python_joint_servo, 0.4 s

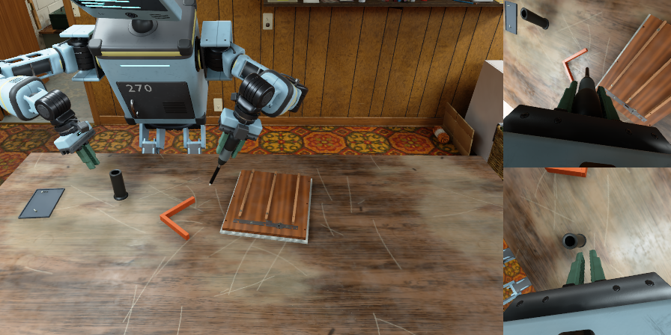R joints 119 44 -93 111 -84 68 -5, 480 -121 913, 3 34 -94, 95 -31 -8, 12. L joints 95 52 -45 90 -83 104 -135, 532 304 992, -3 -41 -91, -15 90 -40, 36. Torso joints 392. Base. Camera 1488 387 1587, -83 -1 -56, -1 100 0
right.servo_j([2.070, 0.774, -1.627, 1.945, -1.473, 1.192, -0.096])
right.gripper.move(0.012)
left.servo_j([1.660, 0.905, -0.789, 1.570, -1.441, 1.807, -2.352])
left.gripper.move(0.036)
torso.move(0.392)
base.move(0.000, 0.000, 0.000)

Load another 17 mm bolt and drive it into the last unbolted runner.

right.servo_j([2.097, 0.902, -1.643, 1.865, -1.454, 1.334, -0.167])
right.gripper.move(0.011)
left.servo_j([1.813, 0.867, -0.957, 1.285, -1.654, 1.861, -2.468])
left.gripper.move(0.000)
